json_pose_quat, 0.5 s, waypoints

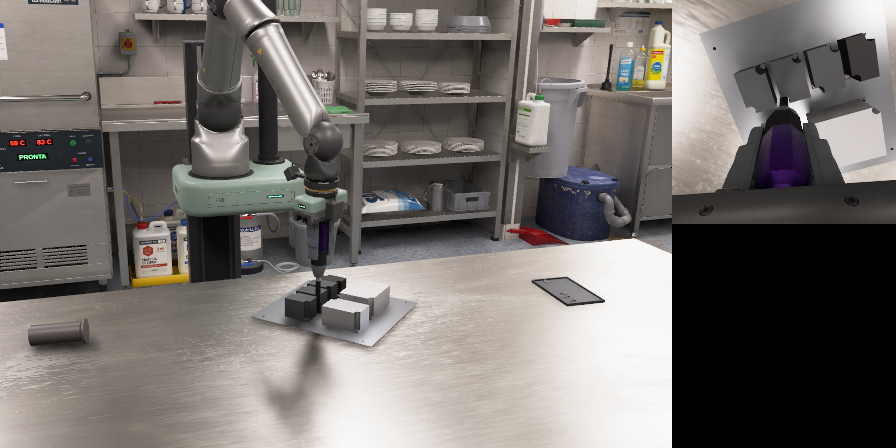R 509 115 145, -5 -1 -100, -53 85 2, 31. Base. Camera 1755 -285 595, -90 31 -29, 32 95 2
{"arm": {"position": [0.509, 0.115, 0.145], "rotation": [0.024, 0.275, -0.961, -0.004], "gripper": 0.031}, "base": [0.000, 0.000, 0.000]}

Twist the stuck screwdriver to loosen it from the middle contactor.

{"arm": {"position": [0.510, 0.115, 0.142], "rotation": [0.027, 0.274, -0.961, -0.004], "gripper": 0.021}}
